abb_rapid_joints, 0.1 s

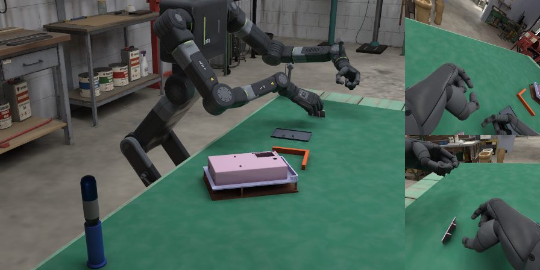R joints 41 5 -71 87 6 -50 95, 461 184 60, 4 66 -75, 100 -1 4, 30, tips 15 16 124, 15 78 125, 6 44 74, -10 40 66, -21 39 59. L joints 35 39 -17 70 97 -62 13, 565 254 154, -10 -88 -47, -99 5 12, 2, tips 17 -34 106, 18 -60 108, 7 -43 74, -10 -40 66, -21 -39 60. Torso joints 310. Base. Camera 1040 -1750 719, -47 81 -37, 87 50 -1
T_ROB_R: MoveAbsJ [41.0,5.5,-70.8,86.7,6.0,-49.5,94.6], vmax, fine, tool0;
T_ROB_R: g_MoveTo 29.7;
T_ROB_R: Set_thumb [14.9,15.8,124.1];
T_ROB_R: Set_index [15.0,77.6,125.2];
T_ROB_R: Set_middle [6.3,43.5,74.4];
T_ROB_R: Set_ring [-9.7,40.3,66.1];
T_ROB_R: Set_little [-21.3,39.0,59.3];
T_ROB_L: MoveAbsJ [35.0,38.7,-17.4,70.2,96.7,-62.3,12.7], vmax, fine, tool0;
T_ROB_L: g_MoveTo 2.3;
T_ROB_L: Set_thumb [17.4,-34.2,106.0];
T_ROB_L: Set_index [18.1,-59.9,108.0];
T_ROB_L: Set_middle [6.6,-43.1,74.4];
T_ROB_L: Set_ring [-9.7,-39.8,65.7];
T_ROB_L: Set_little [-21.4,-38.7,59.8];
Set_torso [309.9];
Set_base [0.0,0.0,0.0];

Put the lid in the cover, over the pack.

T_ROB_R: MoveAbsJ [40.0,2.2,-70.0,82.7,6.6,-46.8,95.5], vmax, fine, tool0;
T_ROB_R: g_MoveTo 29.6;
T_ROB_R: Set_thumb [15.0,15.9,124.2];
T_ROB_R: Set_index [15.3,77.4,125.5];
T_ROB_R: Set_middle [6.2,43.6,74.5];
T_ROB_R: Set_ring [-9.8,40.3,66.2];
T_ROB_R: Set_little [-21.5,39.3,59.5];
T_ROB_L: g_MoveTo 2.2;
T_ROB_L: Set_thumb [17.4,-33.4,106.0];
T_ROB_L: Set_index [17.9,-59.6,108.0];
T_ROB_L: Set_middle [6.5,-43.6,74.1];
T_ROB_L: Set_little [-21.2,-38.7,59.8];
Set_base [0.0,0.2,0.0];
